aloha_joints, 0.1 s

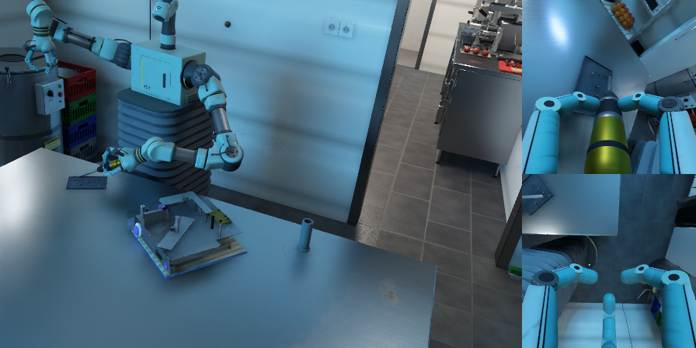R joints 119 70 -87 117 -125 146 -78, 356 -370 348, 0 0 -100, -34 -94 0, 36, tips 0 -26 133, 23 13 133, -22 13 133. L joints 34 46 -56 119 -123 44 -44, 440 43 78, 30 -82 -49, -7 -54 84, 28, tips 0 22 132, 19 -11 132, -19 -11 132. Torso joints 332. Base. Camera 1734 1353 1025, -80 -39 -46, -49 86 11
[0.591, 0.808, -0.978, 2.083, -2.142, 0.767, -0.761, 0.20, 0.000, 0.022, 0.132, 0.019, -0.011, 0.132, -0.019, -0.011, 0.132, 2.081, 1.227, -1.526, 2.033, -2.180, 2.549, -1.354, 0.25, 0.000, -0.026, 0.133, 0.023, 0.013, 0.133, -0.022, 0.013, 0.133, 0.332, 0.000, 0.000, 0.000]

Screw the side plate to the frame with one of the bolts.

[0.589, 0.792, -0.984, 2.071, -2.155, 0.766, -0.760, 0.09, 0.000, 0.007, 0.120, -0.005, 0.004, 0.111, 0.002, -0.001, 0.117, 2.081, 1.227, -1.526, 2.034, -2.180, 2.549, -1.354, 0.25, 0.000, -0.026, 0.133, 0.023, 0.014, 0.133, -0.022, 0.013, 0.133, 0.332, 0.000, 0.000, 0.000]
